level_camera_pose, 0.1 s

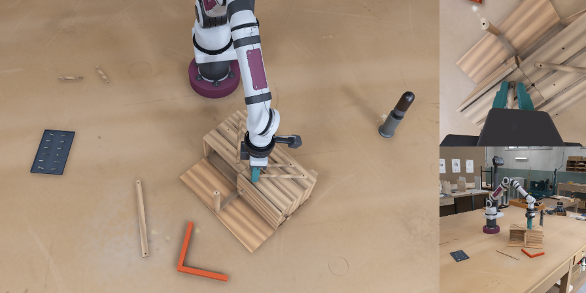R 78 952 461, -1 100 0, 3 0 100, 16. Camera 1090, -1 87 49, 100 1 0
R520738365499600500503500600016

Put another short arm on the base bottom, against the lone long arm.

R518735365499600500503500600040
